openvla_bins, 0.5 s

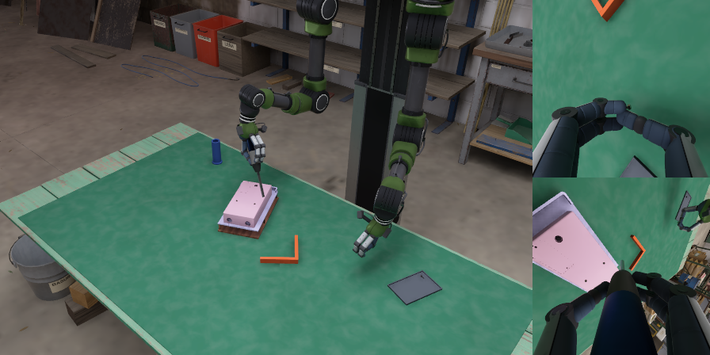R -43 -64 1910, 23 97 -7, 60 -20 -77, 26, tips 0 -21 144, 12 23 146, -12 21 145. L 310 257 1708, -48 83 28, 56 6 82, 0, tips 0 3 128, 12 -3 130, -12 -3 130. Base. Camera 1231, -1 -84 -55

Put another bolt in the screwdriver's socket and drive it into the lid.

156 168 86 102 123 119 23 128 128 128 128 128 128 128 128 128 96 112 139 156 94 118 0 128 128 128 128 128 128 128 128 128 128 128 128
